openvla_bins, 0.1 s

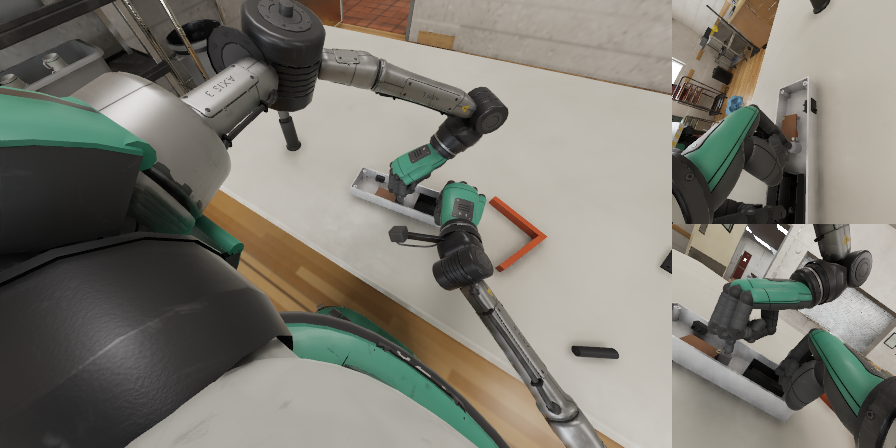R 243 -54 516, 20 -9 98, 28 -95 -14, 0, tips 21 44 80, 18 45 123, 6 43 74, -10 40 66, -22 38 60. L 165 -79 550, 11 59 80, 99 -9 -7, 0, tips 21 -44 80, 17 -49 125, 6 -44 74, -10 -40 66, -22 -39 59. Base. Head 35 54. Camera 493, -9 -48 -87

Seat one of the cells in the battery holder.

128 129 129 128 128 128 0 128 128 128 128 128 128 128 128 128 128 128 128 128 128 128 128 128 128 128 128 128 0 128 128 128 128 128 128 128 128 128 128 128 128 128 128 128 128 128 128 128 128
